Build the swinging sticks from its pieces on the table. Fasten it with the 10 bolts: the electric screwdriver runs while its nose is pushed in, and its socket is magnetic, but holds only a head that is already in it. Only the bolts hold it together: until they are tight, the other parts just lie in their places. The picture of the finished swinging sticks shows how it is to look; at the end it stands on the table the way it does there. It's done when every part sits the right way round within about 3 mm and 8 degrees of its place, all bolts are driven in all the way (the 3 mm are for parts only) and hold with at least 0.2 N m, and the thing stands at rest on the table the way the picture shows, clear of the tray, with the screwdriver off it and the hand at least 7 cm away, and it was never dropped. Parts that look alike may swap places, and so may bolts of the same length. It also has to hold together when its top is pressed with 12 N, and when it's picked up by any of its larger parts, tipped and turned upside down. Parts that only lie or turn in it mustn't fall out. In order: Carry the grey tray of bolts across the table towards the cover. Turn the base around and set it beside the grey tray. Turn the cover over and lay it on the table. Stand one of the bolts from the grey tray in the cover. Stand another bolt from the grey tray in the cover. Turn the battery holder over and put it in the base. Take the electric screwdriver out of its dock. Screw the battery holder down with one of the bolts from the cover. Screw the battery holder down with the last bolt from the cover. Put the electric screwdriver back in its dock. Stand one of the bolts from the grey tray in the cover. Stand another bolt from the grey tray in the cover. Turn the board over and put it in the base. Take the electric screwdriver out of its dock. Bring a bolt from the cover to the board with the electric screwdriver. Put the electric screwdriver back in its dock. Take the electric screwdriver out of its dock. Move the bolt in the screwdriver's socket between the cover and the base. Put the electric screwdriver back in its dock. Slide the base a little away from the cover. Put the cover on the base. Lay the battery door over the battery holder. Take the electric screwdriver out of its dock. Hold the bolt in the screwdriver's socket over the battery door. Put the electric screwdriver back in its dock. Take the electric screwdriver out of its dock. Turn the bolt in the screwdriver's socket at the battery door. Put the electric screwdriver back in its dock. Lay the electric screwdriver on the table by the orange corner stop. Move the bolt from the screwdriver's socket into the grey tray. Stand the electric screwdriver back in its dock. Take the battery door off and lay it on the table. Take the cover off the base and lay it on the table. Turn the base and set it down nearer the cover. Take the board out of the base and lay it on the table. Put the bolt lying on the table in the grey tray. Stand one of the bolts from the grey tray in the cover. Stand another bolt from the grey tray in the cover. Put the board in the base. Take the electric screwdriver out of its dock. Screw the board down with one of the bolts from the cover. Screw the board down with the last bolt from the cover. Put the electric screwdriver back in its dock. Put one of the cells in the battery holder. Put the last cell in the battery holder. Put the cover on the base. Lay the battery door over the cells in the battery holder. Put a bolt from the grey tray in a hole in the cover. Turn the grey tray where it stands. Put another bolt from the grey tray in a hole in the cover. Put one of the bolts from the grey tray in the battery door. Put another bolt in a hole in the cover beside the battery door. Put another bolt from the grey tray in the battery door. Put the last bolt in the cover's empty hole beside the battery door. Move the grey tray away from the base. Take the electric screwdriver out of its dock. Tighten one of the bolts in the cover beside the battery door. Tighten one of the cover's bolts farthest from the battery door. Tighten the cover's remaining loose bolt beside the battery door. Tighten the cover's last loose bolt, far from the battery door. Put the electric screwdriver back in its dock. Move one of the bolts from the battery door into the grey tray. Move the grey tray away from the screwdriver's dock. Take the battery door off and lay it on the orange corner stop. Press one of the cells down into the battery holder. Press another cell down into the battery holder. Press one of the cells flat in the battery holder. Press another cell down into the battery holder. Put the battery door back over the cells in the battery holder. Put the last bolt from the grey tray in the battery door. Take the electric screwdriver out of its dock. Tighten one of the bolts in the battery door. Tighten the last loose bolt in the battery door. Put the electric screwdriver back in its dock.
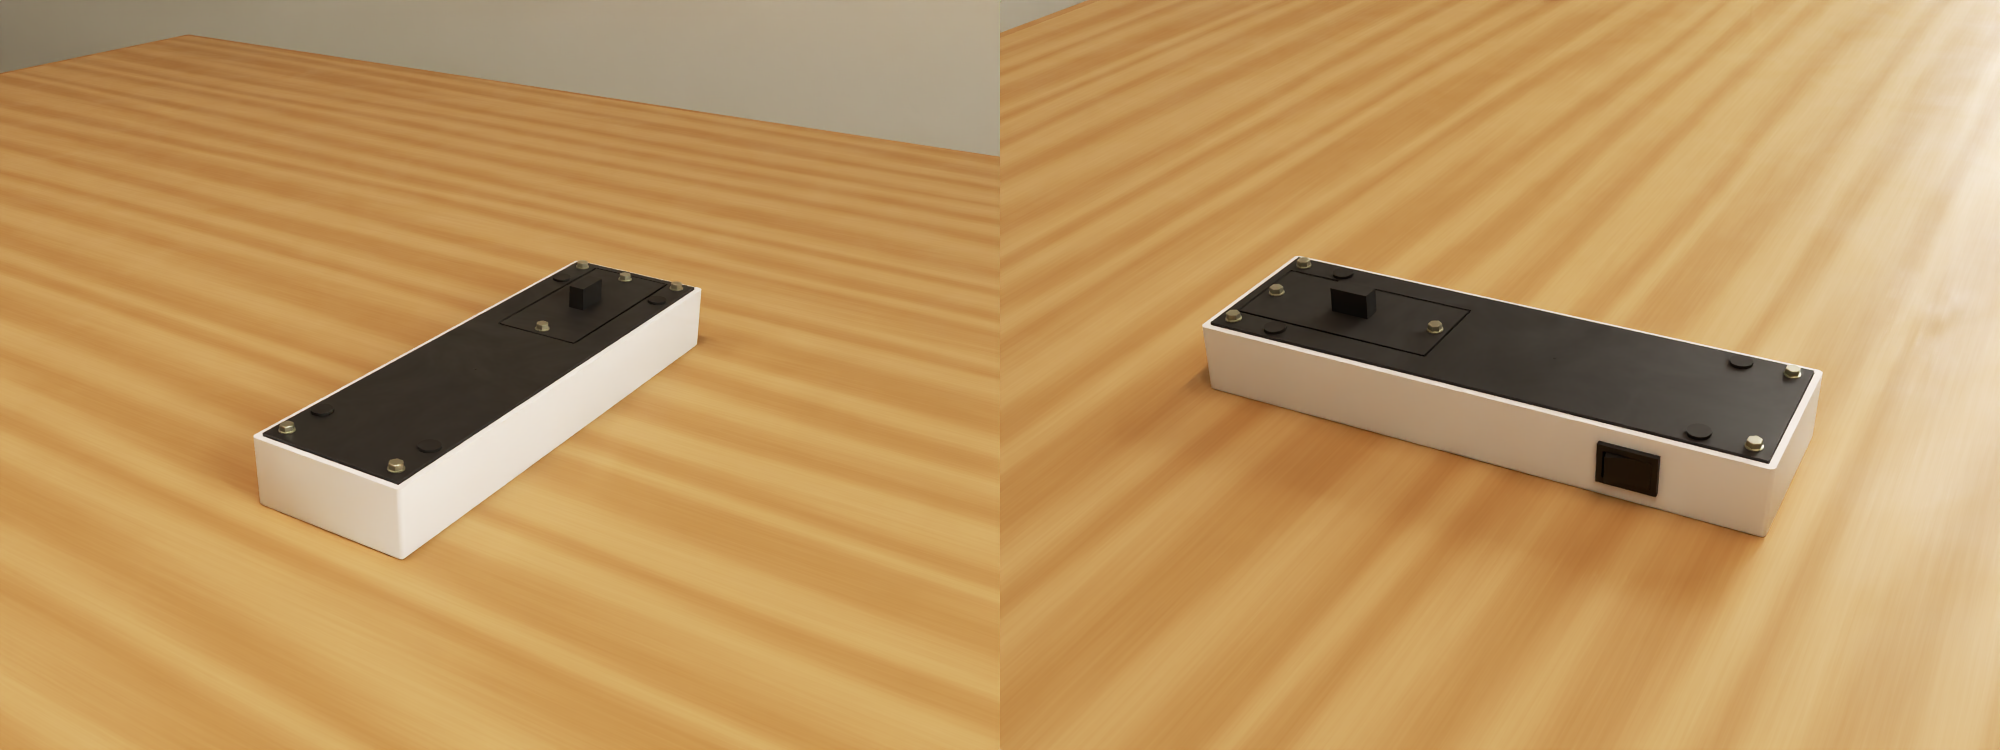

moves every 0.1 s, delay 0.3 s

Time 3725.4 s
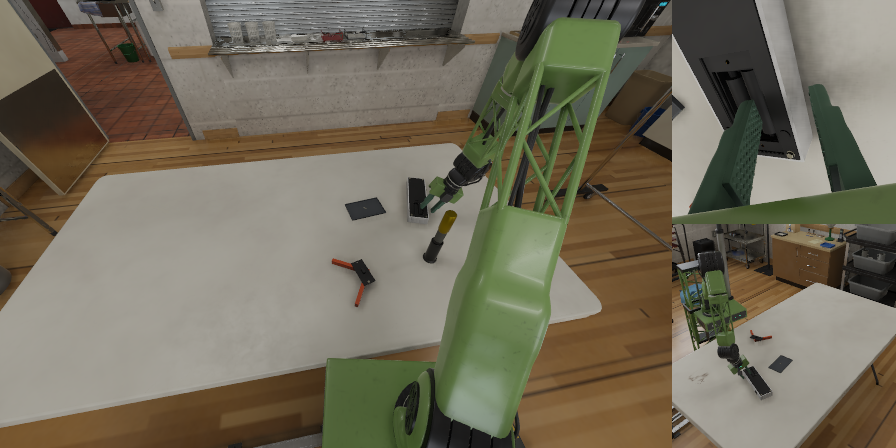C548 R589681435464593505592537487038e594519382 E502548

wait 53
R499501500
R498503500
R498504500
hold
R500501500
hold
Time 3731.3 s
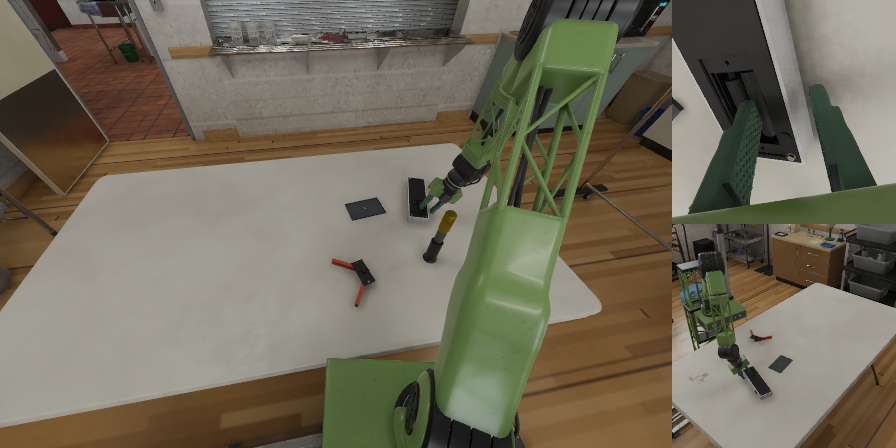C548 R588682435464593505592537487038e594519383 E502548

hold
hold
R499500500
hold
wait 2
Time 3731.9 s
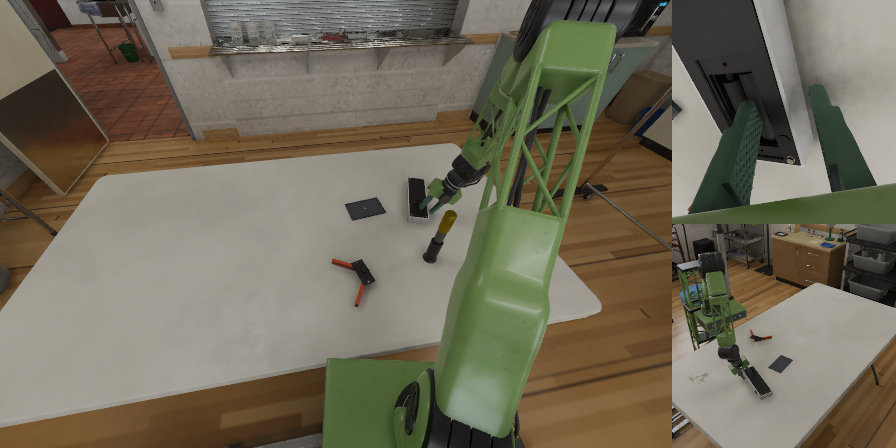C548 R588683435464593505592537487038e594520383 E502548

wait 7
R500501500
hold
R500502501
hold
R499502501
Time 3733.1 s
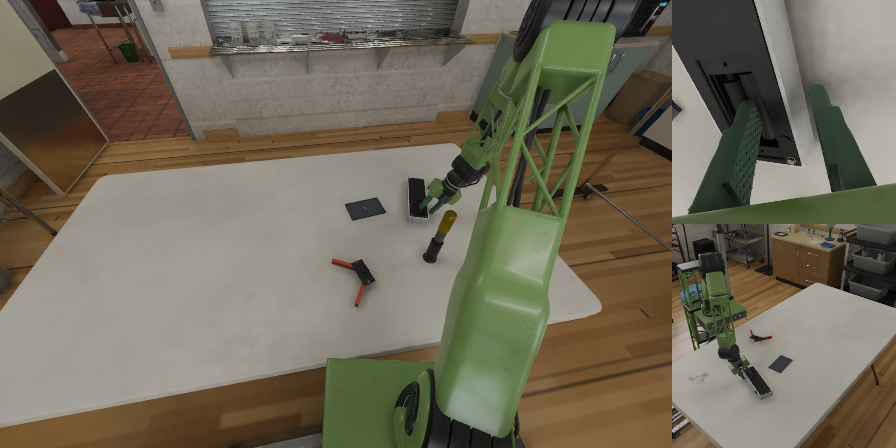C548 R588683435464593505592537487038e594520383 E502548

hold
hold
hold
R499502500
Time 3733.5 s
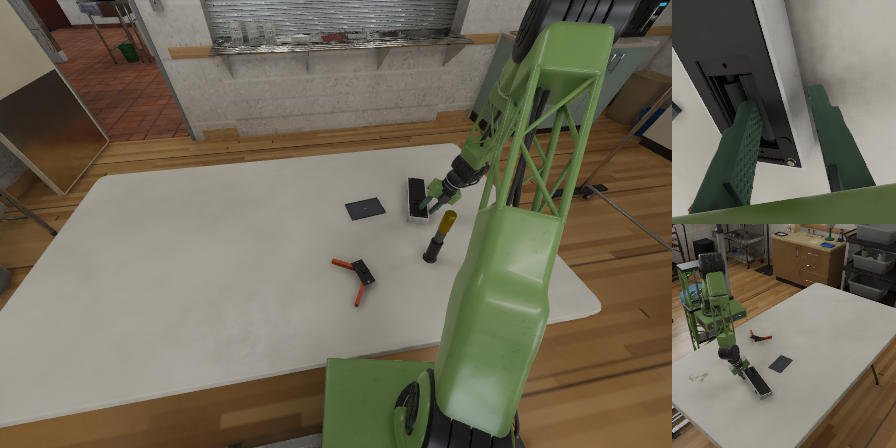C548 R588683435463593505592537487038e594520384 E502548

hold
R499502500500500500500
hold
hold
hold
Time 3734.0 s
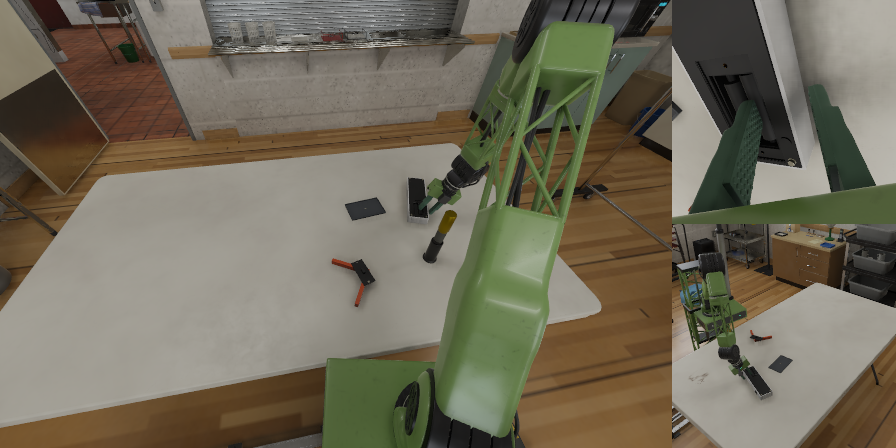C548 R588683435463593505592537487038e594520384 E502548

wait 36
R500502500
hold
R501502500
hold
hold
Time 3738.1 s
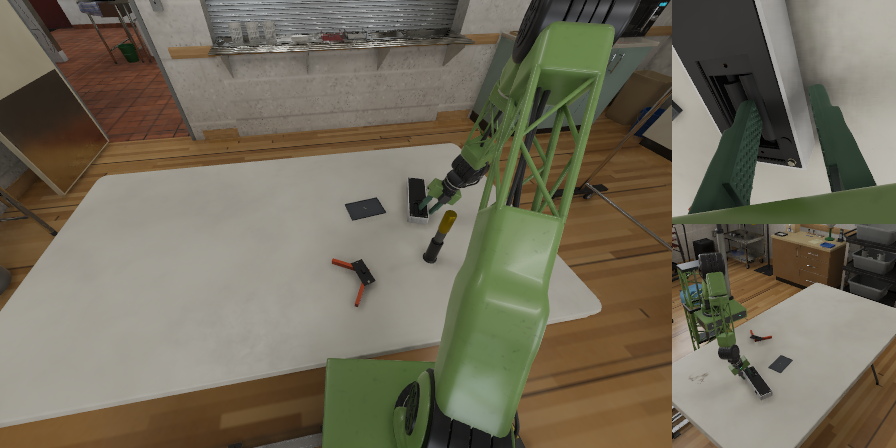C548 R588683435463593505592537487038e594520384 E502548

hold
R501503500
hold
R501503500
R501503500
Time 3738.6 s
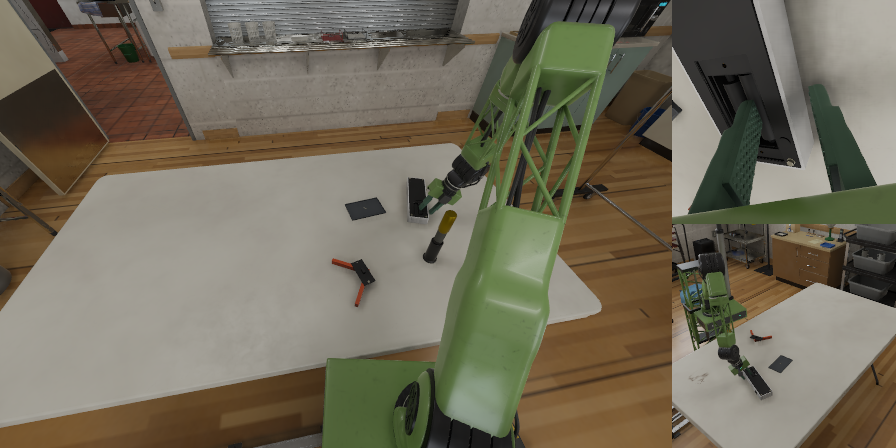C548 R588683435463593505592537487038e594520384 E502548

hold
hold
hold
hold
hold
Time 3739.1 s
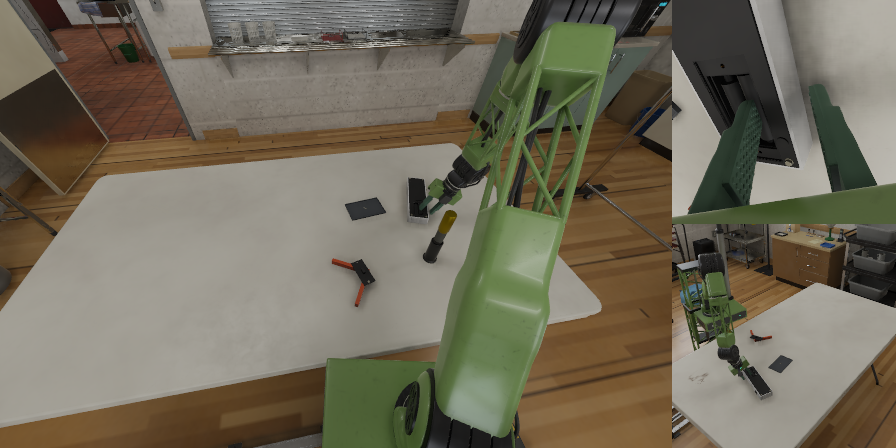C548 R588683435463593505592538487038e594520384 E502548

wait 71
R501503500
R502503500
hold
hold
hold
hold
hold
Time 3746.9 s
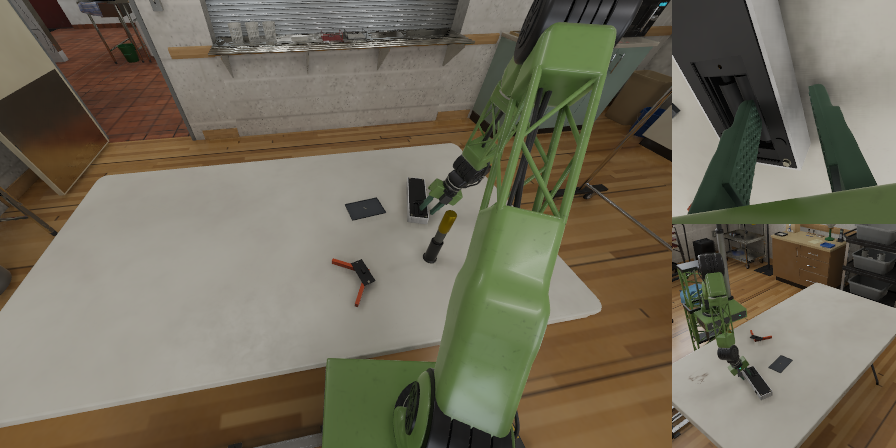C548 R589684435463593505592538487038e595520384 E502548

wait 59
R501502500
R501501500
R501500500
R500498500
hold
R500498500
hold
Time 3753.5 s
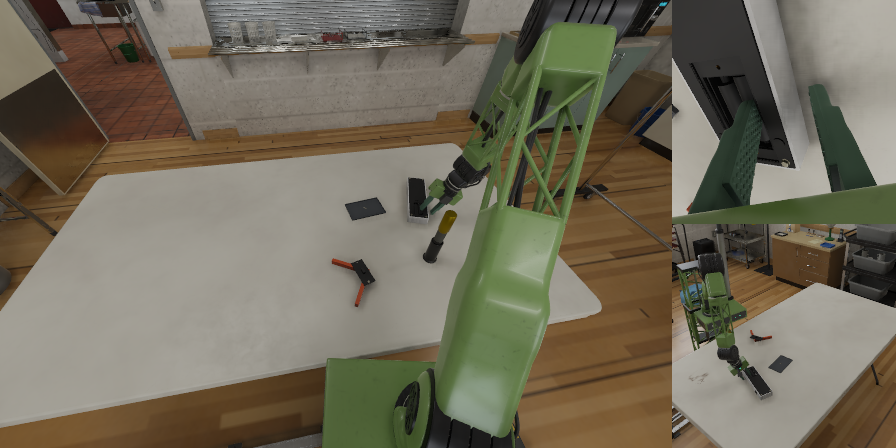C548 R589683435463593505592537487038e595520383 E502548

hold
hold
hold
hold
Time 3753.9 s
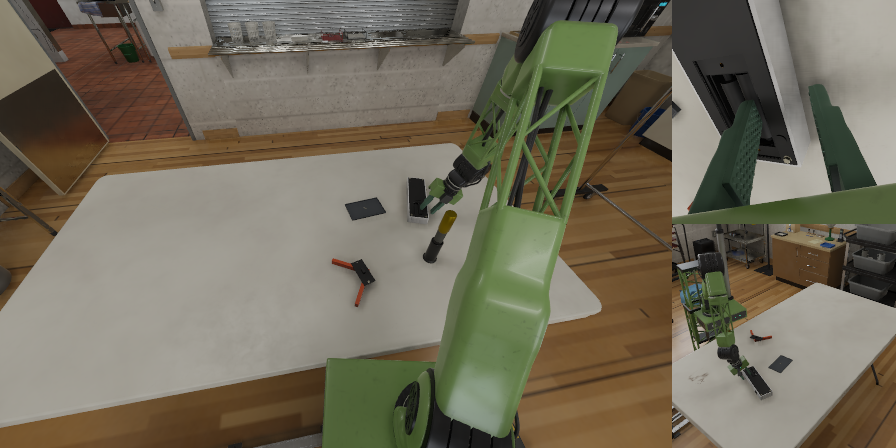C548 R589683435463593505592537487038e594520383 E502548

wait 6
R500500500500500501500
R499500500501500502500
R499500500501500502500
R499500500500500502500
R498501500500500502500
R498501500500500503500
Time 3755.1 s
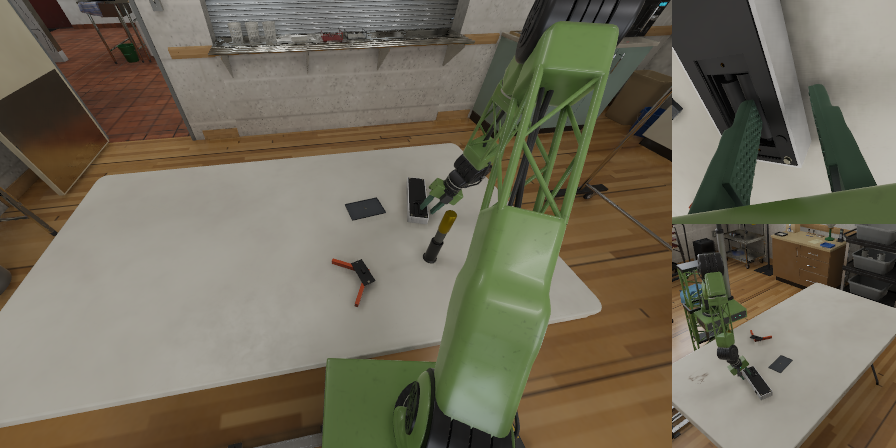C548 R588683435462592505591539487038e595520383 E502548

R498500500500500503500
R499500501501500502503
R499500501501501502500
R499500501500500502500
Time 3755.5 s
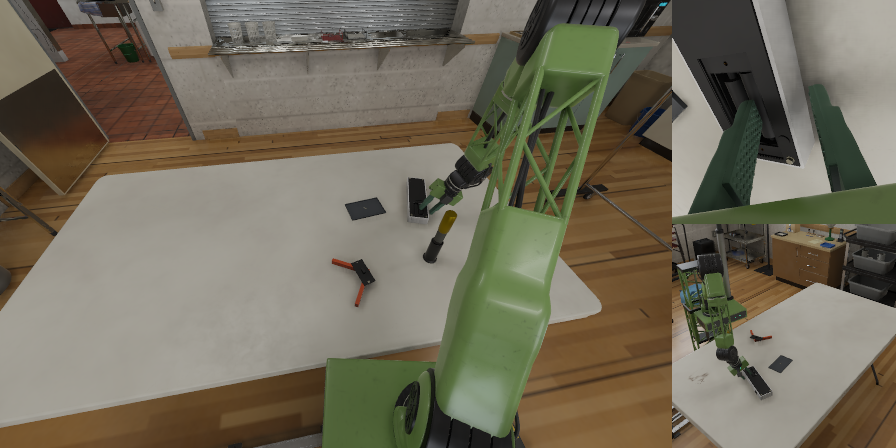C548 R588683435458591505590542487038e596521383 E502548

R498500500500500503500
R497500500
R498500500500500502500
R498500500500500502500
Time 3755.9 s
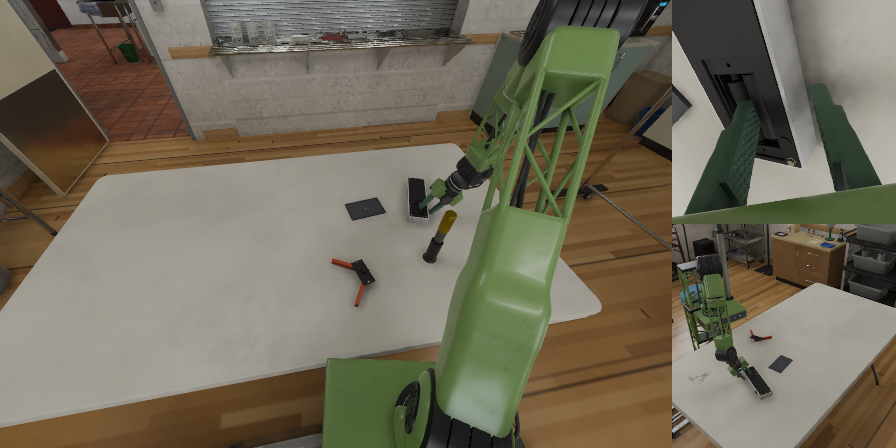C548 R587683436455589506588545487041e597522384 E502548

R499500500501500502500
R498499500501500502500
R499499500500500502500
hold
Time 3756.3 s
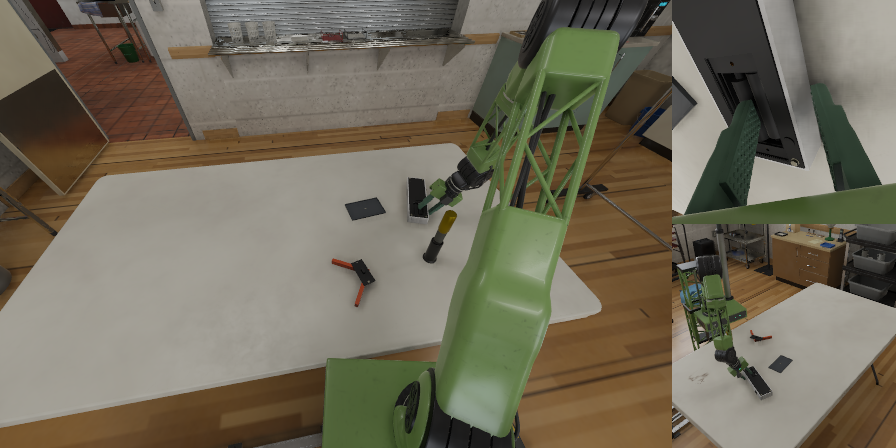C548 R586683436453588507587548487041e598522384 E502548

hold
hold
hold
hold
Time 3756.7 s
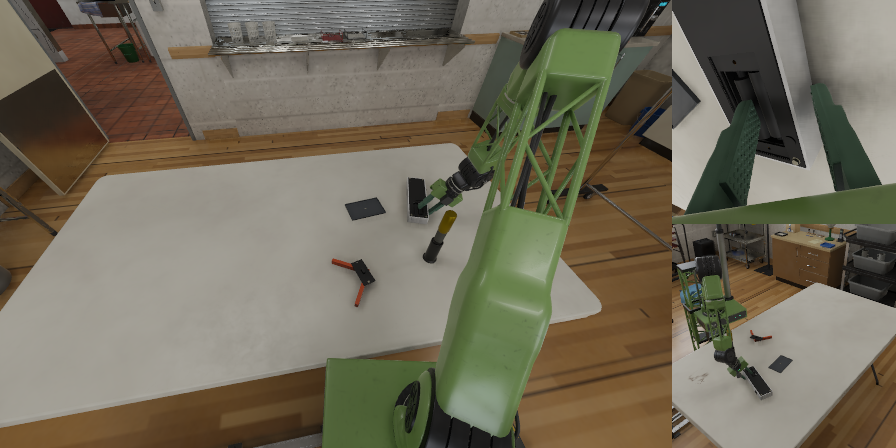C548 R586682436451587507586550487041e599523384 E502548

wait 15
R500501500
R499502500
R499502500
R500502500
R501501500
hold
hold
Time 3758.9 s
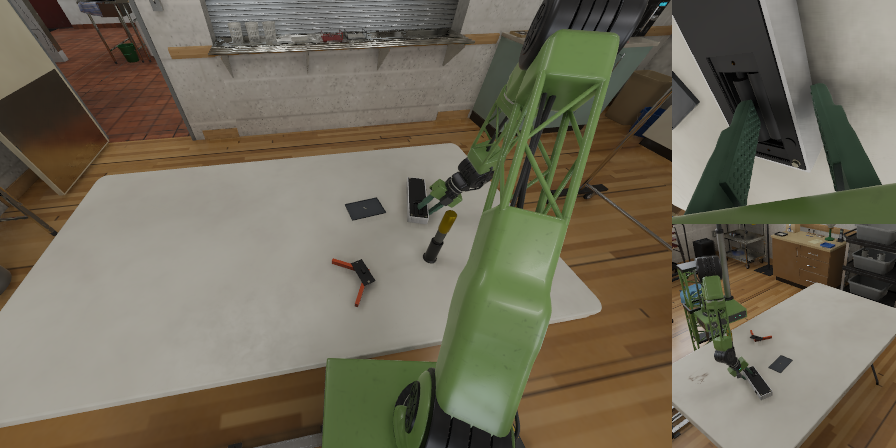C548 R586683436451587507586550487041e599523384 E502548

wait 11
R500501500
R501502500
hold
R501501500
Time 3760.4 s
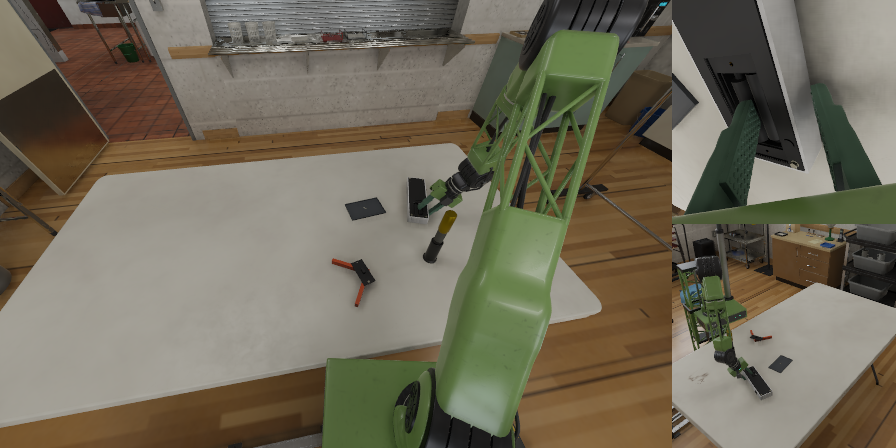C548 R586683436451587507586550487041e599523385 E502548

R501501500
hold
R502501500
hold
R502501500
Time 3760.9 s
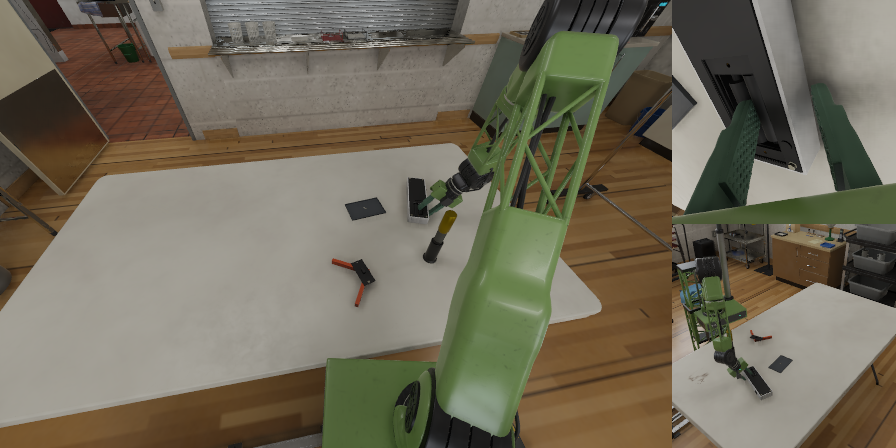C548 R586684436451587507586550487042e599524385 E502548

hold
R502501500
R502501500
R502501500
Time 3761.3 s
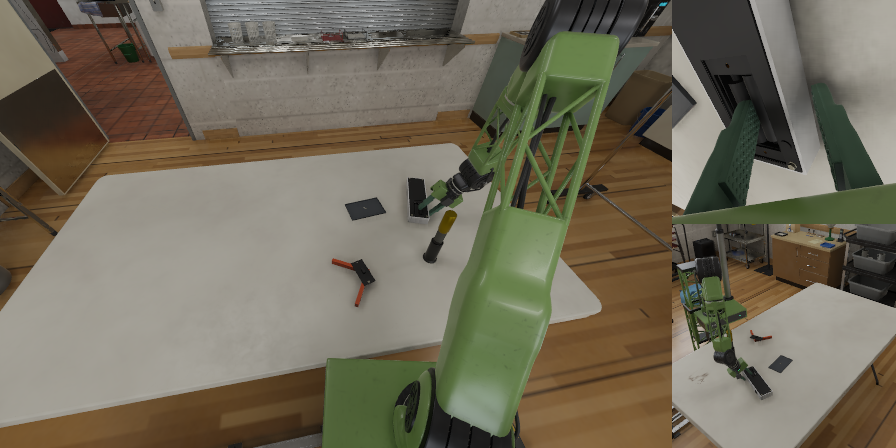C548 R587684436450587507586550487042e600524385 E502548

R502501500
hold
hold
hold
